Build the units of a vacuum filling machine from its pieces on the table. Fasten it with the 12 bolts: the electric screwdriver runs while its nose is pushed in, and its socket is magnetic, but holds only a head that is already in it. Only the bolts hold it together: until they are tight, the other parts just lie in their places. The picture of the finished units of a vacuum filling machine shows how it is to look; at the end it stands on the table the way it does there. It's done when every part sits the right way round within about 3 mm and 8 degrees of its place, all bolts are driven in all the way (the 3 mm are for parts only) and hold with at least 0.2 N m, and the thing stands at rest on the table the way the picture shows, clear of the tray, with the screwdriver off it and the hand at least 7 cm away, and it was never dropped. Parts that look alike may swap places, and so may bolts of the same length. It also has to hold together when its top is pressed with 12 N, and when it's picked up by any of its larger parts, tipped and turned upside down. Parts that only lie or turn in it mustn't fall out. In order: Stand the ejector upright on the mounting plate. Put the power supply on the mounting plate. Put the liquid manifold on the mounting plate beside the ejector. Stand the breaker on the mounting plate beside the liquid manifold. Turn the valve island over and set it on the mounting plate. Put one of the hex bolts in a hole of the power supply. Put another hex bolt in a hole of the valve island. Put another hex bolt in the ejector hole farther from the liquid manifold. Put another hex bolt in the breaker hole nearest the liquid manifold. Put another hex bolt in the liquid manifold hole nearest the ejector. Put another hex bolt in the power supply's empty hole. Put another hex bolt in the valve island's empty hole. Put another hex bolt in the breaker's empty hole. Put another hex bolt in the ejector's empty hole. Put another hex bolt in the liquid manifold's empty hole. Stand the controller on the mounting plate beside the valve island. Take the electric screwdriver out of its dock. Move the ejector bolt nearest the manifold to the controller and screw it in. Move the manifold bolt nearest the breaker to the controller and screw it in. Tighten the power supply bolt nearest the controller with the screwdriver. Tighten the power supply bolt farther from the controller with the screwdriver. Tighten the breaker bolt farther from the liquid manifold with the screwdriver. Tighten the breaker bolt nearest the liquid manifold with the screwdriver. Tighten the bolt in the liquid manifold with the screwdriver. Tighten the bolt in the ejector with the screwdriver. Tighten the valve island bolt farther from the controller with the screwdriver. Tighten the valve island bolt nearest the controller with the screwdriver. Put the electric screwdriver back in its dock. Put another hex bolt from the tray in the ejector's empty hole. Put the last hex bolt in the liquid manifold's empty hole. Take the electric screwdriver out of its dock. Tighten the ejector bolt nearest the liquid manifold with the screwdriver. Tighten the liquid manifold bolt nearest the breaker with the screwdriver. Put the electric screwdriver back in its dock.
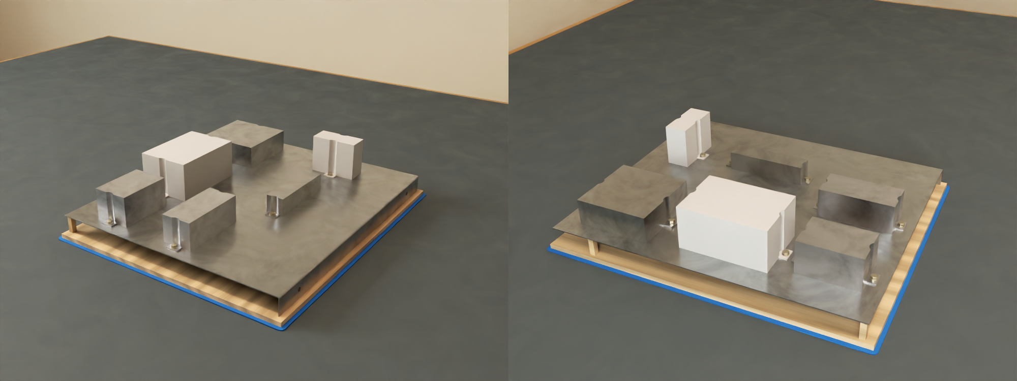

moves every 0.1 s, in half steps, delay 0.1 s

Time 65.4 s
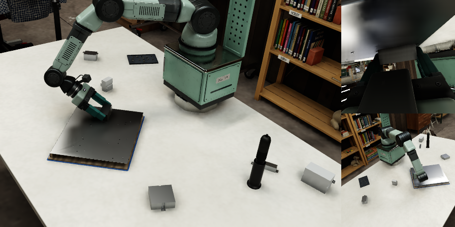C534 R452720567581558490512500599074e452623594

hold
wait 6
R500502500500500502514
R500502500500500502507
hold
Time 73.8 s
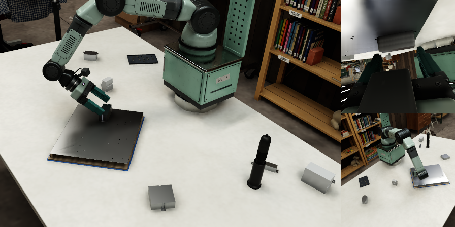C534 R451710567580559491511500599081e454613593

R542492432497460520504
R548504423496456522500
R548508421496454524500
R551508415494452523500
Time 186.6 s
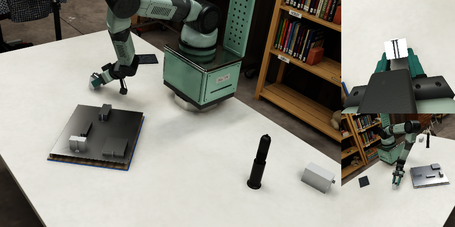C534 R434720627437564544557500582040e467606572

R506448487493506493500
R513444472487514483500
R522446455476524474500
R531452440467528466500
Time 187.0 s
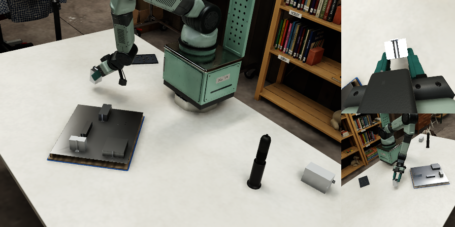C534 R437709621450576542565500576040e477586575

R536458431462530463500
R537466425458532462500
R538472423455532466500e559480464
R541476426453532469500
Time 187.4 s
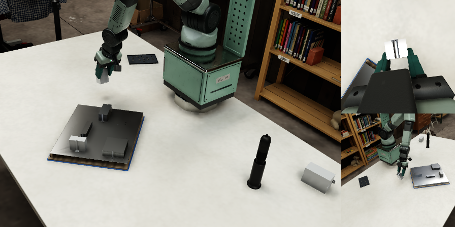C534 R446701606482596523581501558040e492575569

R544484433452532471500e497472538
R544492433450532473500
R544496435449532477500
R544500435447534479500
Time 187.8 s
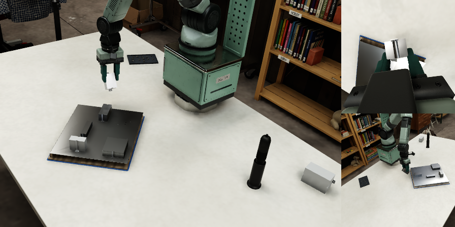C534 R455699591503599489593502537040e490570580

R544506435444534482500e453502559
R543512438444532486500
R542518442443532490500
R544526447442532494500
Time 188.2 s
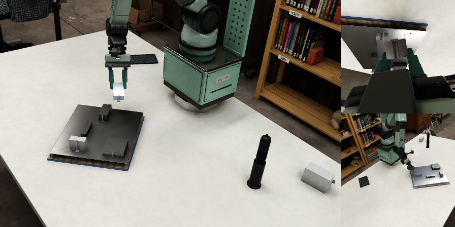C534 R465701577505585448599502512040e478573591

R543534451444532496500
R537540460452530498500e408618517
R527542474464524500500
R517542485478514500500
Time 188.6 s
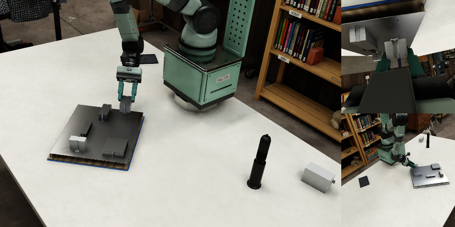C534 R472709569492562422600501490040e461595596

R508536491490506500500
R505526497496502499500
R502512500
hold
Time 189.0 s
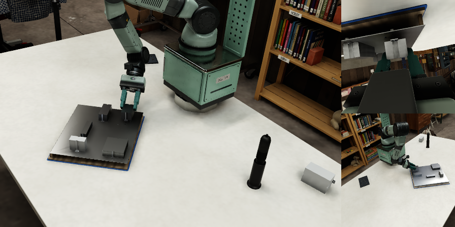C534 R473715567490558419599500488040e456605596

hold
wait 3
R500500500498500500500
hold
hold
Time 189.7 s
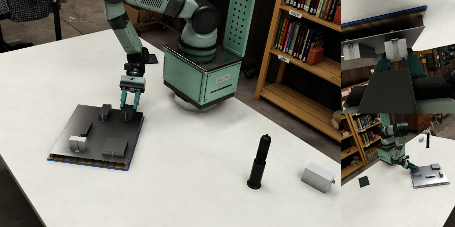C534 R473715567490558419599500488040e456605596

R500500502
R500504502
R500508502
R500506500
R500504500
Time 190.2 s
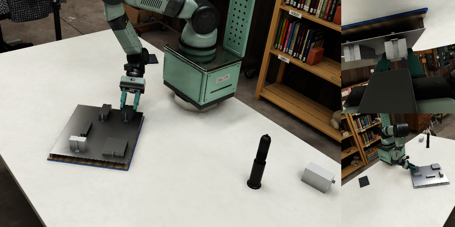C534 R473716568490558419599500488040e455606597

R500504500
R500504502
R500504500
hold
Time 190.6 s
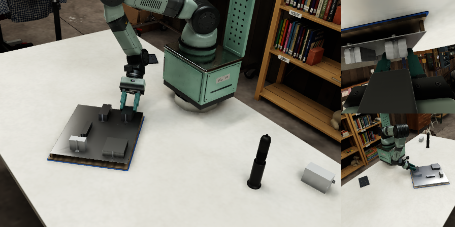C534 R473717568490558419599500488040e455607597

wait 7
R500502500
R500502500500500500514
R500502500500500500507
hold
hold
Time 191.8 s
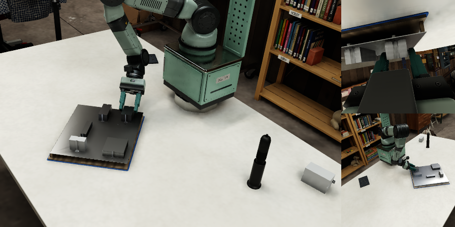C534 R473717568490558419599500488047e455607596

hold
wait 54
R500488502
R501474504
R501456508
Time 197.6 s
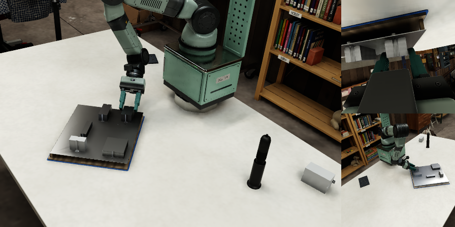C534 R473714568490558419599500488047e456604597

R500440512500500500505
R489450529502490500500
R473474548506476501507
R462494567510466500500
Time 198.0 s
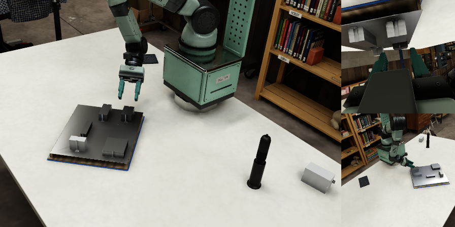C534 R471705574496560420600501496059e461592602

R456508580512460500506
R457514586514458502500e491508515
R462514589514458502506
R468512592511458504500
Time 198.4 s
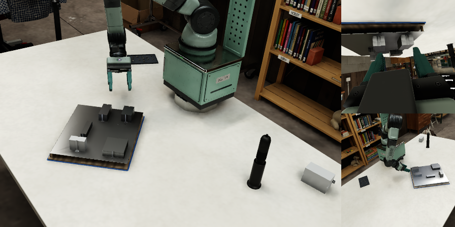C534 R462707593519567428596501526071e460592606

R471512596511458504506
R477514599511458504500
R483514601511460506506e483530513
R489514602511460508500
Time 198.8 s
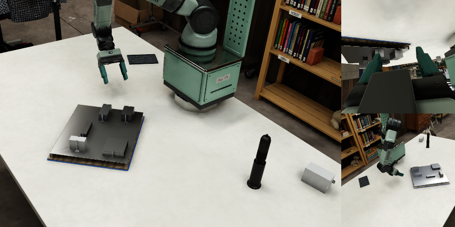C534 R457710615537574443584501555083e456597610

R492514602509460508504
R496512603509460508500
R503512600509462508503
R508510605508462510500
